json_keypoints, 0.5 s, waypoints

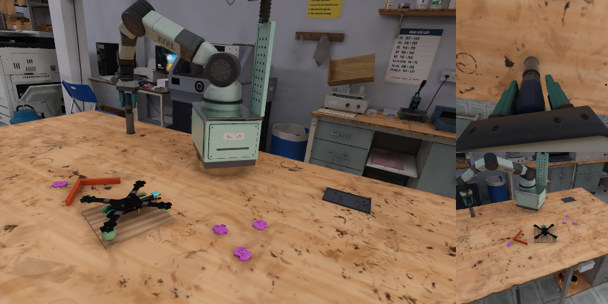R 362 -475 909, 0 0 -100, 90 -43 0, 50. Camera 286 953 1220, -29 -88 -37, -96 29 7
{"arm": {"points": [361.1, -475.1, 1028.7, 330.1, -459.6, 908.7, 393.2, -489.7, 908.8]}}

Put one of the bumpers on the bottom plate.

{"arm": {"points": [364.3, -470.9, 1090.3, 332.3, -455.3, 970.4, 395.7, -484.9, 970.1]}}
